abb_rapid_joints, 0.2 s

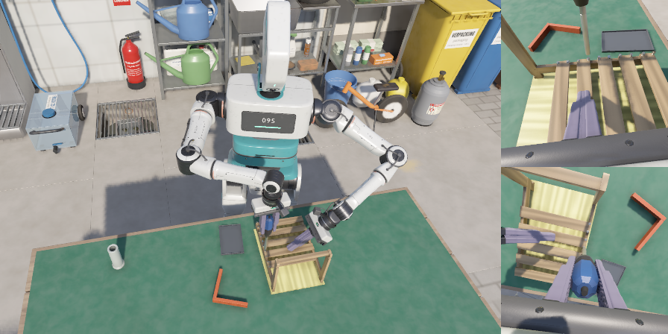R joints 88 8 -87 85 -92 92 57, 447 23 215, 0 0 -100, 34 -94 0, 34. L joints 46 61 -79 108 -87 31 -43, 427 126 72, 23 -68 -69, -94 -33 1, 0. Torso joints 407. Base. Camera 1306 -53 1395, -71 0 -71, -5 100 4
T_ROB_R: MoveAbsJ [88.0,8.2,-87.1,85.2,-92.1,92.4,56.9], vmax, fine, tool0;
T_ROB_R: g_MoveTo 34.0;
T_ROB_L: MoveAbsJ [46.3,61.4,-78.8,108.0,-87.3,30.5,-42.9], vmax, fine, tool0;
T_ROB_L: g_MoveTo 0.0;
Set_torso [407.0];
Set_base [0.0,0.0,0.0];

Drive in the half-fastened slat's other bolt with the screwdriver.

T_ROB_R: MoveAbsJ [87.5,8.4,-87.5,86.1,-92.9,91.6,57.5], vmax, fine, tool0;
T_ROB_R: g_MoveTo 0.0;
T_ROB_L: MoveAbsJ [46.3,61.2,-79.0,107.8,-87.6,30.7,-42.8], vmax, fine, tool0;
Set_base [-0.1,0.0,0.0];
